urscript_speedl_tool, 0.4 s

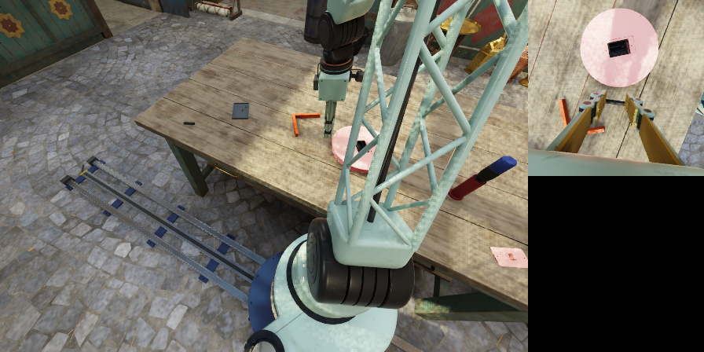R 248 554 596, 17 98 0, -28 5 -96, 48. Base. Camera 663, 0 83 56, 100 0 0

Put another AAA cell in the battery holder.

speedl(in_tool([0.196, -0.019, 0.078, 0.10, 0.02, -0.39]), a=5)
rq_move(192)
set_base([0.000, 0.000, 0.000])
